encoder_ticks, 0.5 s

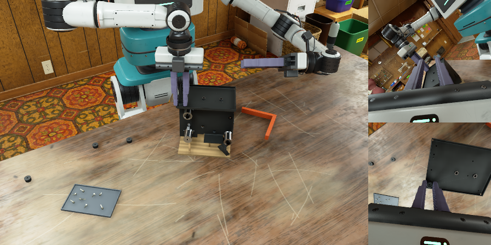R joints 104 22 -97 93 -78 87 -83, 459 -65 209, 1 0 -100, 45 89 1, 17. L joints 50 44 -43 69 149 -97 -120, 445 158 281, -34 -94 0, -78 28 -56, 32. Torso joints 343. Base. Camera 1245 -359 798, -73 28 -63, 37 93 -1
3232,2302,943,3111,1165,3040,1105,17,2619,2554,1554,2838,3745,939,687,32,343,0,0,2048

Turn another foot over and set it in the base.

3237,2301,946,3110,1170,3045,1105,29,2619,2554,1553,2838,3745,940,688,32,343,0,0,2048
